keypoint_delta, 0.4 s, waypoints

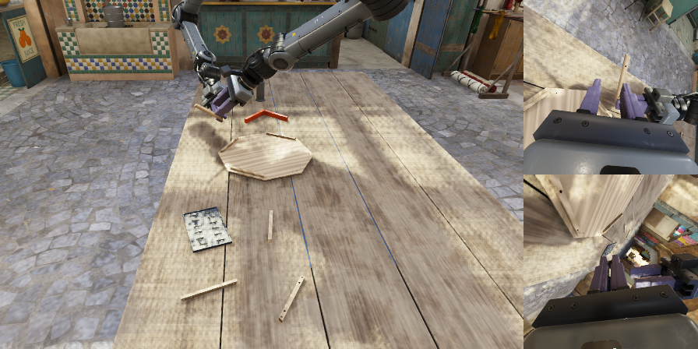R -137 470 1107, 27 42 -87, 73 -67 -10, 9. L -133 410 1038, -69 71 16, -22 -41 88, 36. Base. Camera 595, 0 54 84, 100 -1 0

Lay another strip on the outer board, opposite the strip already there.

R516506478496492495481502494 L500500500499500501499500501 B500500500
